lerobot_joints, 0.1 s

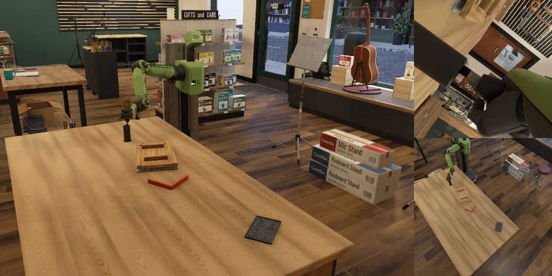R joints -52 119 80 -59 56, 519 -731 162, -2 -100 1, 100 -2 -1, 0, tips 35 62 104, 20 37 69, 5 36 69, -9 33 63. Torso joints 505. Base. Camera 2472 -1296 750, -81 48 -34, 51 86 1
{"j1.pos": -51.5, "j2.pos": 119.3, "j3.pos": 80.1, "j4.pos": -58.9, "j5.pos": 56.5, "grip.pos": 0, "thumb_x.pos": 34.9, "thumb_y.pos": 62.1, "thumb_z.pos": 103.8, "index_x.pos": 19.9, "index_y.pos": 36.5, "index_z.pos": 68.8, "middle_x.pos": 5.5, "middle_y.pos": 36.1, "middle_z.pos": 68.7, "ring_x.pos": -9.3, "ring_y.pos": 32.9, "ring_z.pos": 62.6, "t1.pos": 505.2, "forward.pos": 0.0, "left.pos": 0.0, "turn_left.pos": 0.0}

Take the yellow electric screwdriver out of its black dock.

{"j1.pos": -49.4, "j2.pos": 118.2, "j3.pos": 80.9, "j4.pos": -58.9, "j5.pos": 54.8, "grip.pos": 0, "thumb_x.pos": 33.9, "thumb_y.pos": 64.3, "thumb_z.pos": 102.7, "index_x.pos": 21.5, "index_y.pos": 47.3, "index_z.pos": 57.6, "middle_x.pos": 6.3, "middle_y.pos": 42.1, "middle_z.pos": 56.8, "ring_x.pos": -10.1, "ring_y.pos": 41.6, "ring_z.pos": 54.5, "t1.pos": 533.2, "forward.pos": -0.1, "left.pos": 0.0, "turn_left.pos": 0.0}
